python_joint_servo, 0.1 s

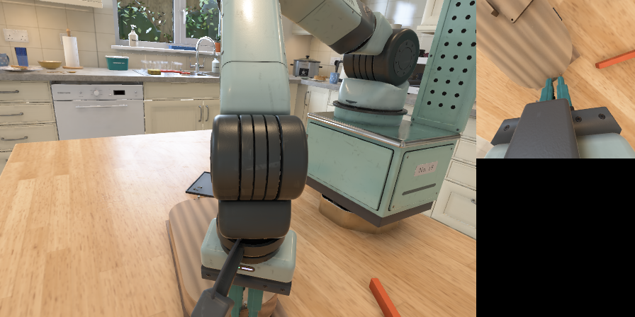R joints -2 67 41 88 128 -59 14, 445 184 70, -14 -18 -97, -77 64 0, 10. Camera 606 414 370, -47 -81 -35, -87 48 7
arm.servo_j([-0.036, 1.174, 0.713, 1.543, 2.229, -1.037, 0.237])
arm.gripper.move(0.010)

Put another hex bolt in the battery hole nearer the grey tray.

arm.servo_j([-0.036, 1.170, 0.716, 1.541, 2.233, -1.043, 0.234])
